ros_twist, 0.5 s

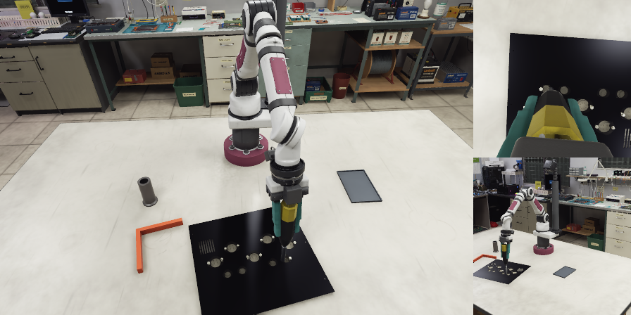R 473 74 141, 18 4 -98, 21 -98 0, 33. Camera 883 -28 675, -78 -1 -62, 2 100 -3

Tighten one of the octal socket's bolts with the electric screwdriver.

twist: {linear: {x: 0.006, y: -0.025, z: 0.002}, angular: {x: 0.18, y: 0.05, z: 0.01}}
gripper: {position: 0.000}
